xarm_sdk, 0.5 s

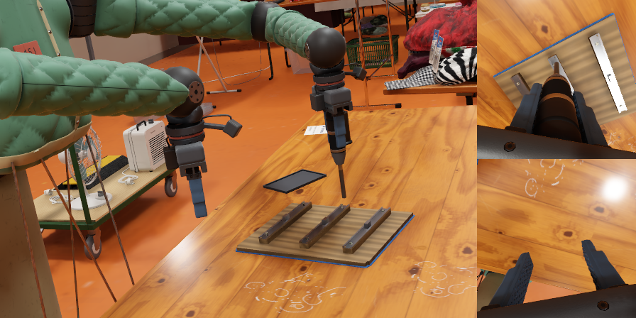R 600 -212 202, 0 0 -100, 50 -87 0, 60. L 743 206 187, 0 1 -100, 64 -77 -1, 35. Camera 1190 -1274 635, -41 87 -29, 91 38 -15
right.set_servo_cartesian([599.7, -212.2, 201.6, 179.7, 0.0, 30.0])
right.set_gripper_position(462)
left.set_servo_cartesian([743.0, 206.5, 186.8, -179.7, -0.3, 39.6])
left.set_gripper_position(270)

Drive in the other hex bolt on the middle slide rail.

right.set_servo_cartesian([599.8, -212.3, 201.5, 179.8, 0.0, 30.1])
left.set_servo_cartesian([742.7, 207.7, 185.5, -179.4, -0.2, 39.6])
left.set_gripper_position(194)
